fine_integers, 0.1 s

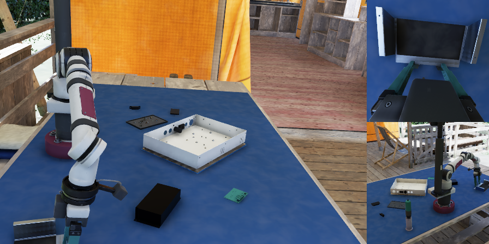R 114 -541 14, -17 -4 -98, -25 97 0, 71. Camera 283 -1167 557, 7 93 -35, 100 -5 8
11438,-54074,1422,3774,-29372,315,7110

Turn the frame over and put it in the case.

11440,-54074,1621,3813,-29348,311,6111
